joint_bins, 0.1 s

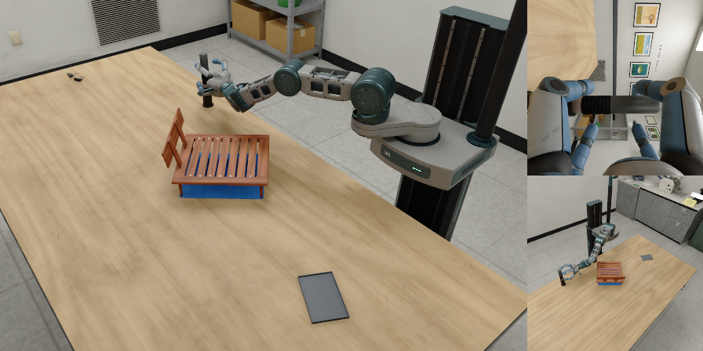R joints 31 38 85 47 39 -35 70, 296 -812 917, -17 -99 0, -69 12 71, 88, tips 0 -54 157, 53 0 158, 0 53 158, -53 0 158. Torso joints 576. Base. Camera 1289 658 1746, -52 -60 -61, -75 66 0

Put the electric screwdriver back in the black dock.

116 139 118 143 131 125 132 152 128 123 128 132 128 128 128 132 128 123 128 128 128 128 128 128
